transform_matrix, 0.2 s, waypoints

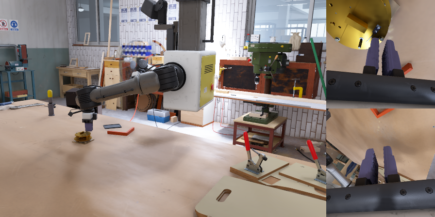R 489 -324 265, -7 60 -80, -34 -77 -54, 14. L 598 56 66, 0 0 -100, 43 -91 1, 10. Base. Camera -440 1363 557, 39 -90 -22, -92 -40 1
right matrix: 0.936 -0.344 -0.073 0.489 -0.236 -0.768 0.595 -0.324 -0.260 -0.540 -0.800 0.265; gripper: 0.014
left matrix: 0.905 0.425 0.001 0.598 0.425 -0.905 -0.005 0.056 -0.001 0.005 -1.000 0.066; gripper: 0.010
base: 0.000 0.000 0.000

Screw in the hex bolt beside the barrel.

right matrix: 0.938 -0.340 -0.071 0.489 -0.233 -0.769 0.595 -0.323 -0.257 -0.541 -0.801 0.265
left matrix: 0.268 0.963 0.002 0.608 0.963 -0.268 0.003 0.050 0.004 0.001 -1.000 0.066
